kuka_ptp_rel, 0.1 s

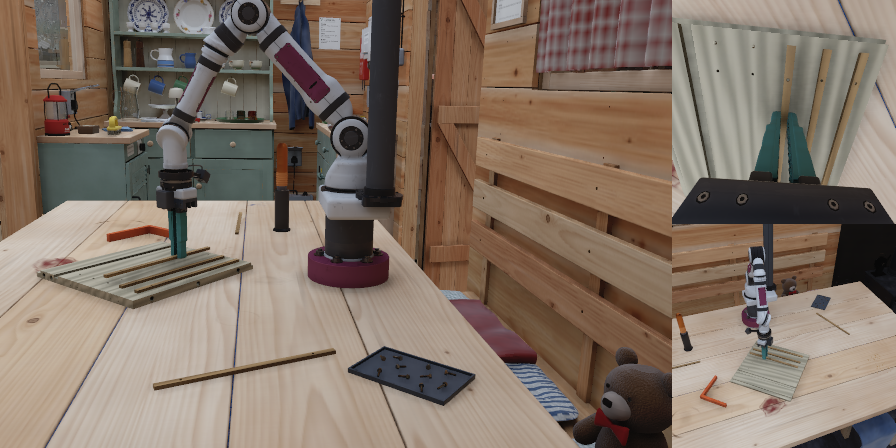R joints 9 36 116 -8 32 -66, 353 -57 801, 0 0 -100, -75 67 0, 8. Camera 188 1221 1149, -13 -97 -22, -99 12 2

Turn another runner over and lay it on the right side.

PTP_REL {A1 0.00, A2 0.42, A3 -0.01, A4 0.13, A5 -0.47, A6 0.12}
GRIP(0.0)
